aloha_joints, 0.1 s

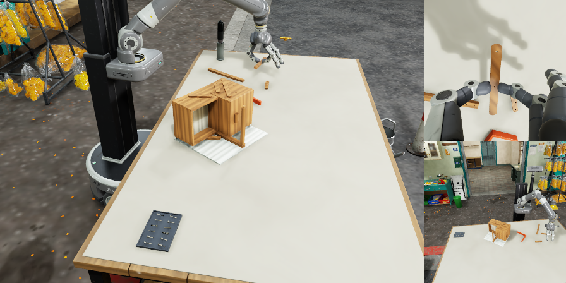R joints -32 43 -8 73 -16 72 10, 676 295 74, 8 -1 -100, 99 -11 8, 11, tips 0 -20 158, 30 108 169, 0 15 160, -30 108 169. Torso joints 598. Base. Camera 1094 -1647 855, -28 79 -55, 94 34 0
[-0.552, 0.748, -0.148, 1.267, -0.275, 1.253, 0.177, 0.07, 0.000, -0.020, 0.158, 0.030, 0.108, 0.169, 0.000, 0.015, 0.160, -0.030, 0.108, 0.169, 0.598, 0.000, 0.000, 0.000]

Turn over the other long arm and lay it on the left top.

[-0.550, 0.718, -0.191, 1.296, -0.265, 1.281, 0.279, 0.00, 0.000, -0.018, 0.157, 0.030, 0.108, 0.169, 0.000, 0.012, 0.158, -0.030, 0.108, 0.169, 0.598, 0.000, 0.000, 0.001]
